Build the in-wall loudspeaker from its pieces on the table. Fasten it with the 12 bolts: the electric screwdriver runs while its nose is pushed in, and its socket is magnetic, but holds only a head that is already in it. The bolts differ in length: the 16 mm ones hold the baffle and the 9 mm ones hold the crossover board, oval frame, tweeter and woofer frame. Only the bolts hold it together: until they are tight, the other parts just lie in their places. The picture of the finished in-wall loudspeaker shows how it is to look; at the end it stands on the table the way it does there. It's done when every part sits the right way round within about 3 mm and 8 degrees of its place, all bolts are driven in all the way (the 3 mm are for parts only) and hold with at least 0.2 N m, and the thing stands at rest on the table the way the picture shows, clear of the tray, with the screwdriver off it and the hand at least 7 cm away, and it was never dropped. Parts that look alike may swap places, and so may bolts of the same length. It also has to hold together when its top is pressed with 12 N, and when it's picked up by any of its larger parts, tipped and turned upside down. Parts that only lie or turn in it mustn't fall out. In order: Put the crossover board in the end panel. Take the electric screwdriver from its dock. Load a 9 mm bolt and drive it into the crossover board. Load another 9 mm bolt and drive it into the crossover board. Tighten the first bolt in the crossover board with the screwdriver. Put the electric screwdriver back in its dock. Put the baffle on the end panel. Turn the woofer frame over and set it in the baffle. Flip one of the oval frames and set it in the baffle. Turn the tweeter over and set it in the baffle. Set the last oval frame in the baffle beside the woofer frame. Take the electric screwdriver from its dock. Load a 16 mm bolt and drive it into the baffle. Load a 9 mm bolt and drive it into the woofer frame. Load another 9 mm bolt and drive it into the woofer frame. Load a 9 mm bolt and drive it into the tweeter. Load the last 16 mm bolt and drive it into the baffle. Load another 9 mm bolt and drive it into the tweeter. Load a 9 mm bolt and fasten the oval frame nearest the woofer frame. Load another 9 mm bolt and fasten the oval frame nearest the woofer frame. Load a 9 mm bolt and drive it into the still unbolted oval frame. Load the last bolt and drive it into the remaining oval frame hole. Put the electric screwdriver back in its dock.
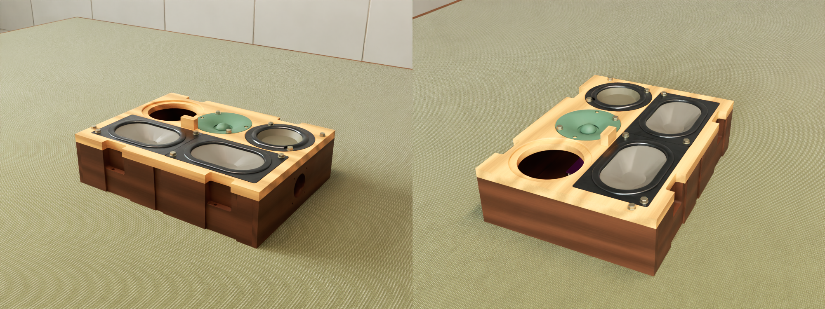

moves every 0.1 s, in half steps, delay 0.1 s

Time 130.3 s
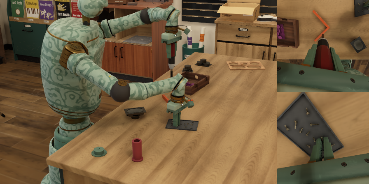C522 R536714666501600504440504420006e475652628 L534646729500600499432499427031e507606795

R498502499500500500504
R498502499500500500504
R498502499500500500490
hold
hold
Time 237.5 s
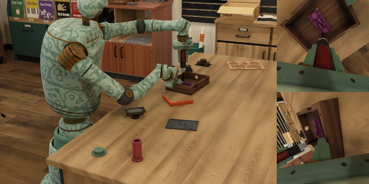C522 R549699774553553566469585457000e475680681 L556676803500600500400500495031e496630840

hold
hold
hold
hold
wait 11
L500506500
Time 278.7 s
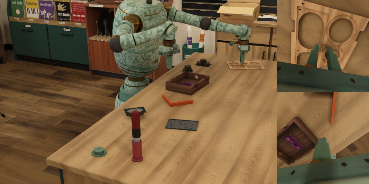C522 R534674760505600499415504447000e464635755 L667707882499600501508499600021e610648926

L500510500
L500508500
hold
hold
L497498501500500500479
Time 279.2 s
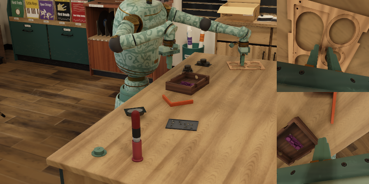C522 R534674760505600499415504447000e464635755 L667709882499600501508499600021e609649925

hold
L500500500
hold
hold
hold
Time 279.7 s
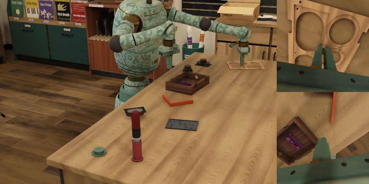C522 R534674760505600499415504447000e464635755 L667709882499600501508499600007e609649925

hold
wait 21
L499496502
L499478502
L498454499
L493436496
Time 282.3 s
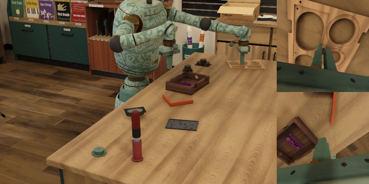C522 R535674760505600499415504447000e464635755 L667705882499600501508499600007e610648926

L484434492500498500500
L461444479500486500500
L436458464500474500500
L419472452499470502500e503490516
L411482450499468502500
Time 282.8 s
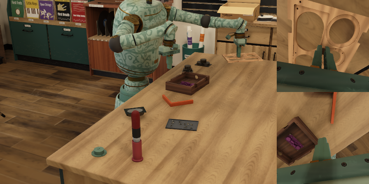C522 R534674760505600499415504447000e464635755 L655692875500600501493499600007e611644932

L408488446499468502500
L406490446499468502500
L406490446501468503500
L406490446501468503500
L408490446499468502500
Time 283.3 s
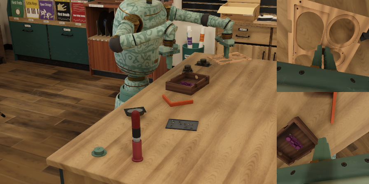C522 R534674760505600499415504447000e464635755 L630690861499600501463499593007e612642929

L409490445499468502500
L407490444499468502500
L407490444500468500500
L406492446500468500500
L409490449499470502500
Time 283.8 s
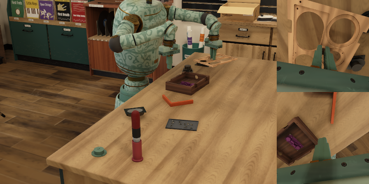C522 R534674760505600499415504447000e464635755 L605687846499600500437499578007e610637916

L411490450499470502500
L417490451500470500500
L435492462500476500500
L456494475500484500500
L477496488
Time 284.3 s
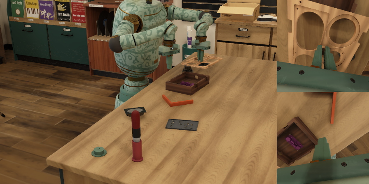C522 R534674760505600499415504447000e464635755 L587686835499600500421499562007e606633904

L489496494
L494498498
L498498499500498500500
hold
hold
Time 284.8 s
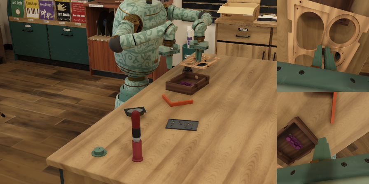C522 R534674760505600499415504447000e464635755 L584685833499600500420499560007e604632902

hold
B500498500
B500490500
B500480500
B500470500
B500461500
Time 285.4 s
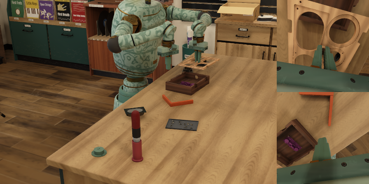C522 R531674753505600499415503447000e460635748 L581685827499600499420499560007e601632895

B499455500
B499451500
B500449500
B500450500
B500453499
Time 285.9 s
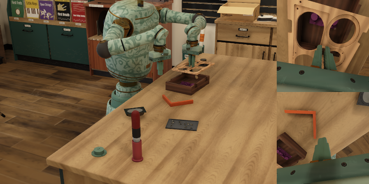C522 R518674730505600499415504447000e448635725 L568686803499600500420499560007e588632872

B500458500
B499466500
B499475500
B500486500
hold
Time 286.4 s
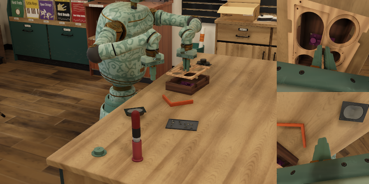C522 R510674716505600499415504447000e441635712 L560685789499600500420499560007e581632859

hold
hold
hold
hold
hold
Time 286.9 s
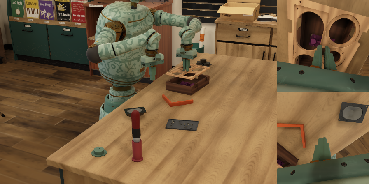C522 R510674716505600499415504447000e440635711 L560685789499600500420499560007e581632858

hold
hold
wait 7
L498502499
L497512497
L495518496
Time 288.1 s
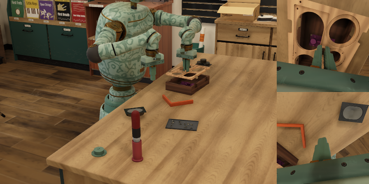C522 R510674716505600499415504447000e440635711 L560687789499600500420499560007e580633857

L496518499
L500516500
L502512501
L499506502
hold
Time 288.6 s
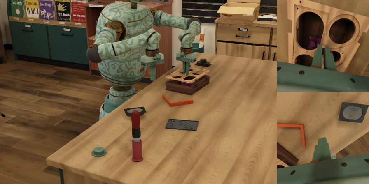C522 R511674716505600499415504447000e440635711 L560691789499600500420499560007e580635857

hold
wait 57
L500502500
L499512502500502500500
L499518502
L499518502
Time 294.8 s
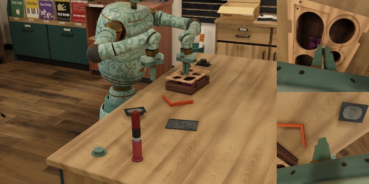C522 R510674716505600499415504447000e440635711 L560692789499600500420499560007e580636857

L499514502
L499512502
L500508500
L500506500
L497504501
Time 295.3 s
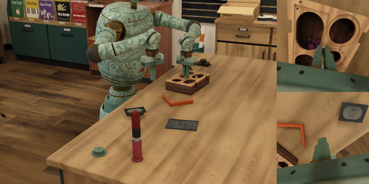C522 R510674716505600499415504447000e440635711 L560696789499600500420499560007e579639857

L497504501
hold
hold
hold
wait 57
L500502500500500500514
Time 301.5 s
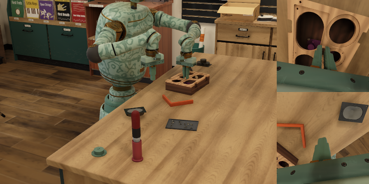C522 R510674716505600499415504447000e440635711 L560697789499600500420499560007e579640857

L500502500500500500508
hold
hold
hold
L499494502
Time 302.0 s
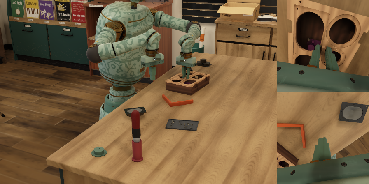C522 R510674716505600499415504447000e440635711 L560697789499600500420499560015e579640857

L499488502
L500482500
L500478500
L499468502
L500458506500500500528
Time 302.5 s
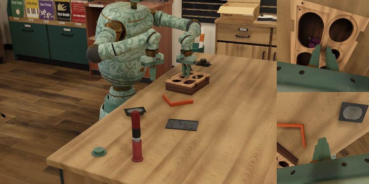C522 R510674716505600499415504447000e440635711 L560692789499600500420499560015e580636858

L502454526500498500500
L506458551500498500540
L510466571500496500524
L512474580
L513482589502496501500
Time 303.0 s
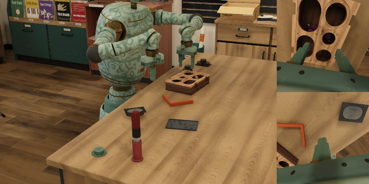C522 R511674716505600499415504447000e440635711 L562682803499600499419500559067e586628870

L515490595502494501500
L515496602e518500599
L514500606502496501500
L514500604502494501500
L516500604502494501500
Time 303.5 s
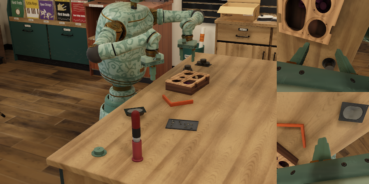C522 R511674716505600499415504447000e440635711 L566681826499600498417500555067e590627891

L516506604502496501500
L514514604502496501500
L512526597502496501500
L512540592504494501500
L509540575
